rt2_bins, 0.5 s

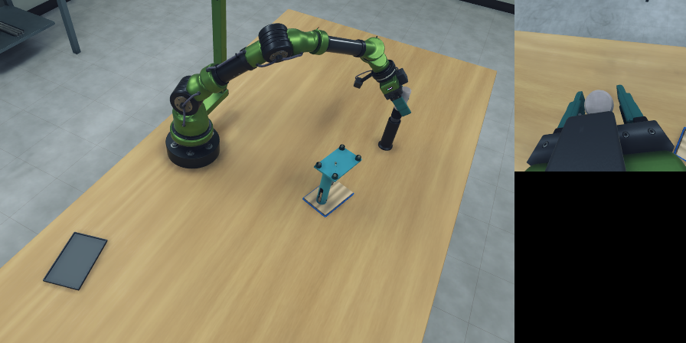R 545 357 936, 60 22 -77, 34 -94 0, 60. Camera 613 -773 1724, -30 61 -74, 87 48 4

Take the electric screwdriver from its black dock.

0 128 128 125 128 128 128 202
